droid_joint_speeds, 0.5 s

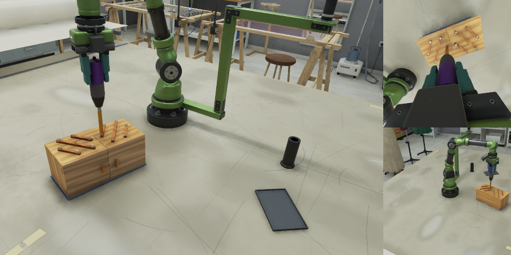R joints 40 11 52 88 -39 101 -84, 380 33 1059, 2 2 -100, 91 -42 1, 37. Camera 879 607 1348, -75 -42 -51, -52 85 6

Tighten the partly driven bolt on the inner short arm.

[0.00, 0.00, 0.00, 0.03, 0.02, -0.04, 0.02, 0.71]
